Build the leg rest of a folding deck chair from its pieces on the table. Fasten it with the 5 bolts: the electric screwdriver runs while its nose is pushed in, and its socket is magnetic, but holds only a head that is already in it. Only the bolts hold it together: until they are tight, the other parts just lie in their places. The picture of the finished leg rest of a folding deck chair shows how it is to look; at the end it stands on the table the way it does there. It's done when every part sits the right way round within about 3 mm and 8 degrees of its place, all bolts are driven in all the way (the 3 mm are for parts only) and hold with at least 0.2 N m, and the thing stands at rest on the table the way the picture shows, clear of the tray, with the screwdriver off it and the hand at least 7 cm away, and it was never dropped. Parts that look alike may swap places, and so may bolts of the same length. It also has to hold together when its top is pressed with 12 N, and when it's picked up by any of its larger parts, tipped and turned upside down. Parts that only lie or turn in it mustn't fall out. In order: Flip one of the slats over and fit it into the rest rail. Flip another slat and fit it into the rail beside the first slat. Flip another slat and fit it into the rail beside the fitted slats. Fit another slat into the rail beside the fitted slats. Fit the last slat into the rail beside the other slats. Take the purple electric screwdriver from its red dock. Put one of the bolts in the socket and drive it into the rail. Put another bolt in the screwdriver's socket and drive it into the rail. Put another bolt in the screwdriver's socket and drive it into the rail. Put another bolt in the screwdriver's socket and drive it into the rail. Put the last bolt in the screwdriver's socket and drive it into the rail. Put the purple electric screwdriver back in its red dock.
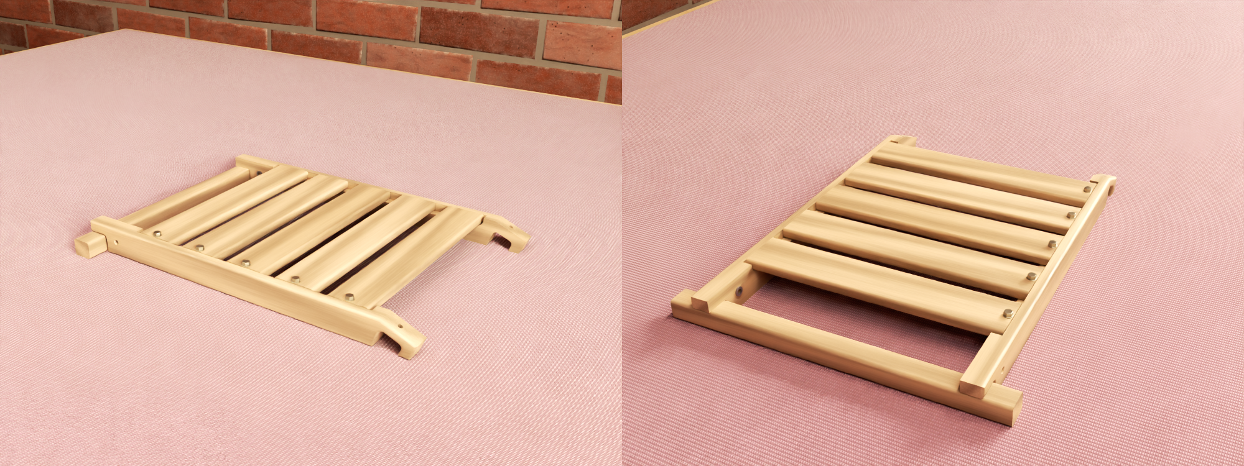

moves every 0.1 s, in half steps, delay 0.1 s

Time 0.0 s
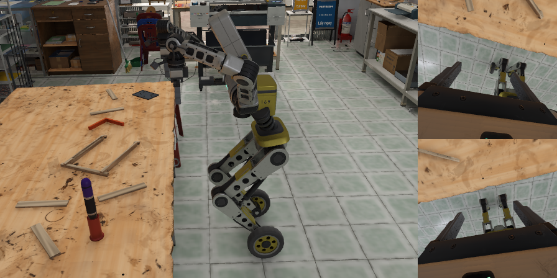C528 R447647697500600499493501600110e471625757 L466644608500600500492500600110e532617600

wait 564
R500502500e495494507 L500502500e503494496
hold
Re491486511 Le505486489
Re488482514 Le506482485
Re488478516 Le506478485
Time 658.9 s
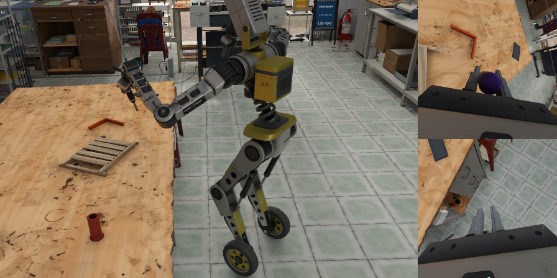C528 R519656797468590529568501573016e600633799 L396665693469569565552455573032e452665611

R486502498500496500500 L496502488500498498500 B501500516
R473500492500494500500 L497500462500494498500 B501500531
R459498483500490500500 L498498440500490500500 B500500545
R453500478502488500500 L497496434500488502500 B500500556
R457500477502490500500 L502498437500488500500 B499500565
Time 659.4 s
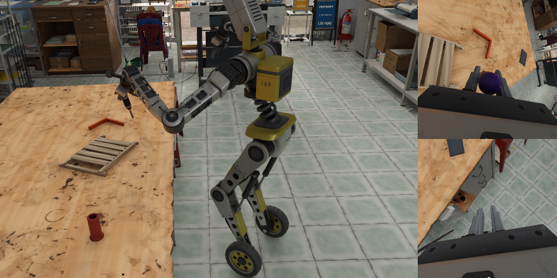C528 R499656790464590523555501583016e584633803 L394666668459570559540456580032e460664597

R465500478500492500500 L505498447500490500500 B499500571
R473498481500492500500 L509498459500494500500e521502479 B499500573
R484500488e486494498 L507498477500496500500 B500500572
R496500497 Le503510506 B500500568
R505498505 L497498508502500500500 B500500562
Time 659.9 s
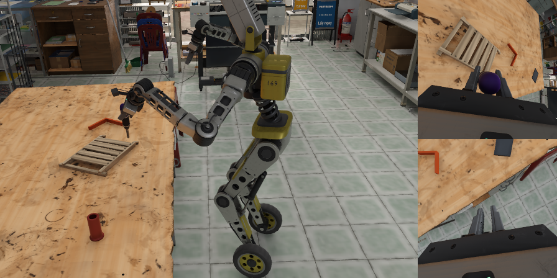C528 R464656764459591511525500597016e541633803 L406666615442570542511456589032e492663568

R514500514500504500500 L491500523502504500500 B500500552
R521500523500508500500 L484496534500508500500 B500500540
R529502533498510500500 L478496547500510500500 B500500526
R532500540498510500500 L473496558500510500500 B501500511
R534500542500512500500 L472498562500510500500 B508500502
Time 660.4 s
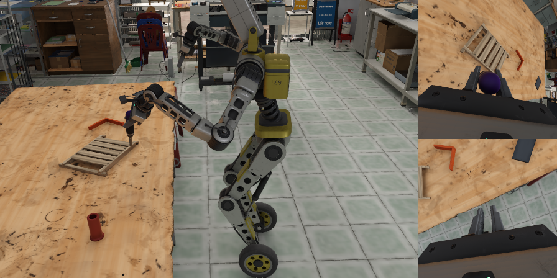C528 R456656755458591506516501599016e524633801 L412666600439570537503455589032e506664562

R529500537500510500500 L475498554500510500500 B521500499
R515502522500506500500 L482500533 B536500500
R503504510 L490502515502504500500 B548500500
R500502502 Le499496496 B556500500
B557500500
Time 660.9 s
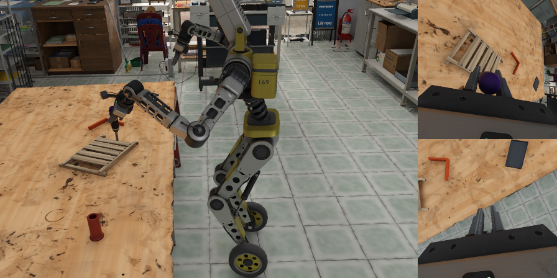C528 R445656764458590509522501598016e519633806 L391666612441570541508455589032e484665570

L500498500 B553500501
L502496500 B544500501
L504496499500500502500 B531500500
R504498501 L504496499 B515500500
hold
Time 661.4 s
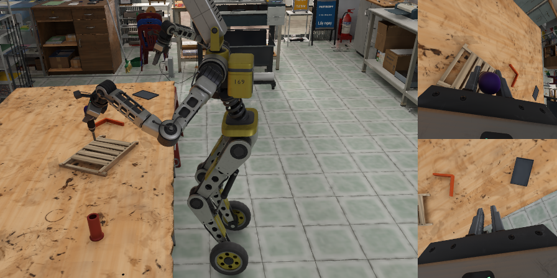C528 R421657767459591509522501598016e493633809 L367666616441570541508455589032e459665572

L504494499
hold
hold
hold
hold
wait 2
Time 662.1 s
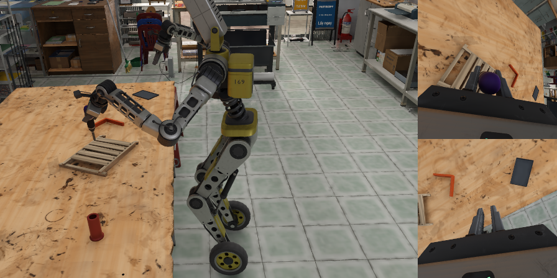C528 R422656767458590509522501598016e492633810 L368666615441570541509455589032e458665572

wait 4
L503498494500498500500
L506498483500496498500
L510494466497494494500
L512492450497490490500
L517490429494486489500
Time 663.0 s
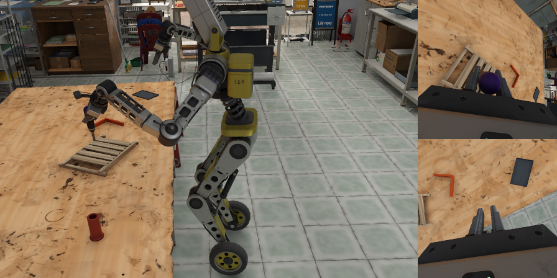C528 R422656767458590509522501598016e492633810 L369666612441571538505456590032e459664571

L523490412492482487500
L525488402492478487500
L525488398492478485500
L524486394490478485500
L524484394490476487500
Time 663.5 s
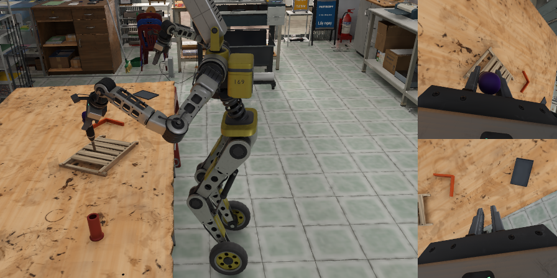C528 R422656767458590509522501598016e492633810 L374663588445580524485463592032e465656564

L526482392490474487500
L526484392490474487500
L526486394489476489500
L529486395489476491500
L528484393487474492500
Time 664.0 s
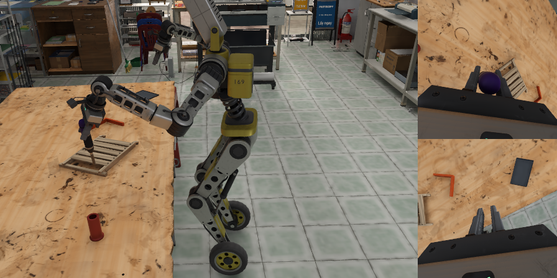C528 R422656767458590509522501598016e492633810 L382659556453588502458476588032e471645559

L526484394487474492500
L526486394487474494500
L528486393487474494500
L530486393487474496500
L531486395487476496500
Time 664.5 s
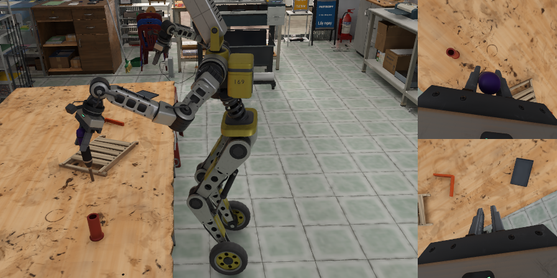C528 R422656767458590509522501598016e492633810 L389656530460590483439488578032e470641558

L527488398486476498500
L522492406486478498500
L518500423488482498500
L514508442492486499500
L509516460494490501500
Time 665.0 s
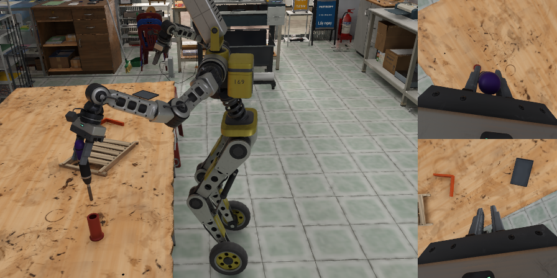C528 R422656767458590509522501598016e492633810 L396655502469588464423498564032e466638560

L503520477496494501500
L503516490
L502512498
L500506502
hold
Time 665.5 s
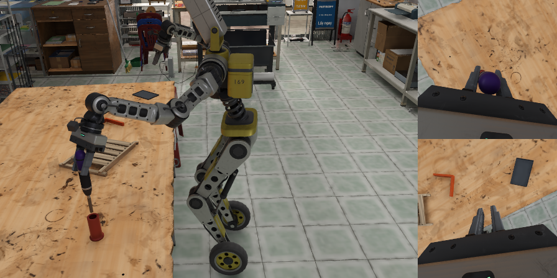C528 R422656767458590509522501598016e492633810 L397659498470587461420500560032e466639560

L500498502498500500500
hold
hold
L500496500
hold
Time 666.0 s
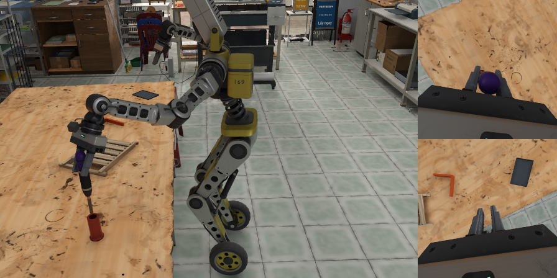C528 R422656767458590509522501598016e492633810 L397660498470587460420500561032e467639559

hold
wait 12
L500504502
L500512502
L502524502
L503536504
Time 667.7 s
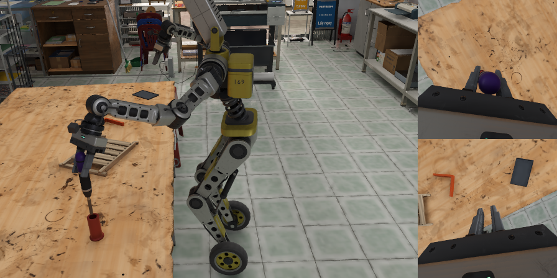C528 R422656767458590509522501598016e492633810 L397661498470587460420500561032e468640559

L503546504
L503550504
L502550502
L502550502
L502544502
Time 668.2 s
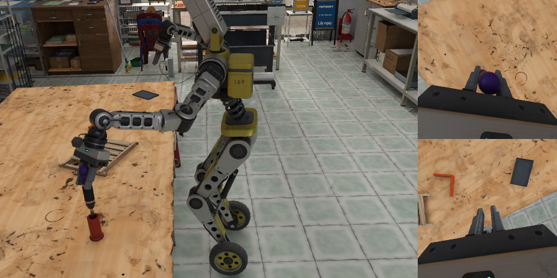C528 R422656767458590509522501598016e492633810 L397675498470587460420500561032e474643557

L500534502
L500522502e504500499
L502516502
L502510500
L500506502
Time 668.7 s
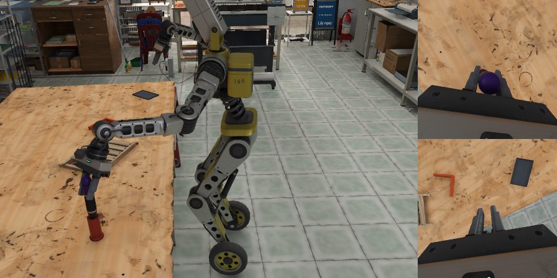C528 R422656767458590509522501598016e492632810 L397683498470587460420500561032e475644557

hold
hold
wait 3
L502502502502500498534
hold
L502502502502500500500
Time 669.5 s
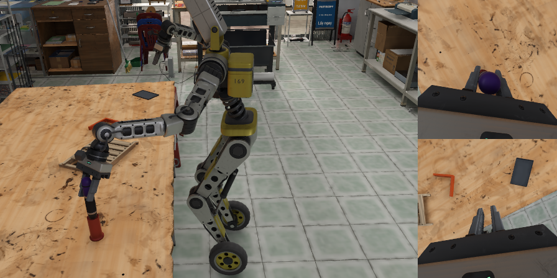C528 R422656767458590509522501598016e492632810 L397684498470587460420501561058e475644557

hold
hold
L503492504
L505484507
L512468513
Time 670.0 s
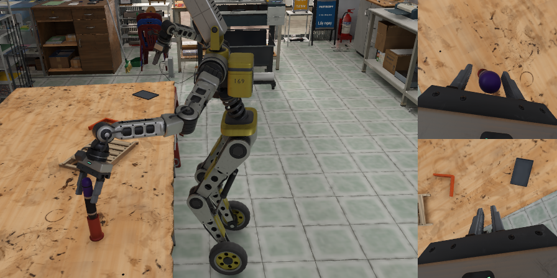C528 R422656767458590509522501598016e492632810 L398683499470587461420500561066e475644557

L516454518e536438485
L518440526e541394487
L520432532e538384497
L526434529
L523442525
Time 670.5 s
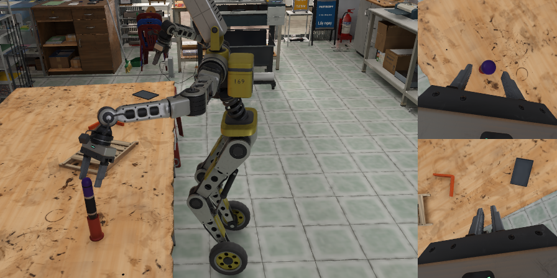C528 R422656767458590509522501598016e492633810 L402670504470587460420500560066e484624554

L519458520
L512474515
L505486507
hold
L500500500
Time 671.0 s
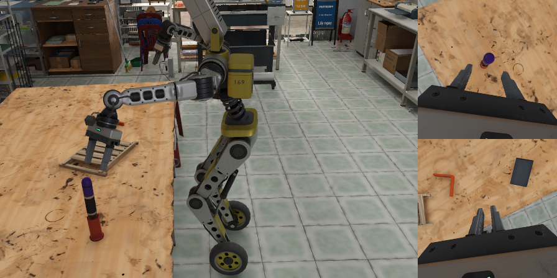C528 R422656767458590509522501598016e492633809 L406660509470587460420500560066e490614556

hold
hold
hold
hold
hold
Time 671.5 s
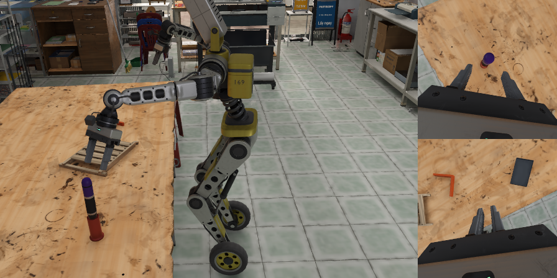C528 R422656767458590509522501598016e492633809 L406660509470587461420500560066e490614556

hold
hold
hold
hold
hold
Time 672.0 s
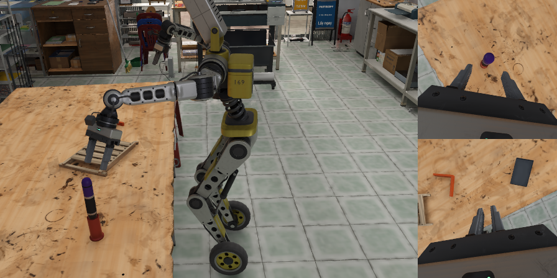C528 R422656767458590509522501598016e492633809 L406660509470587461420500560066e490614556

done
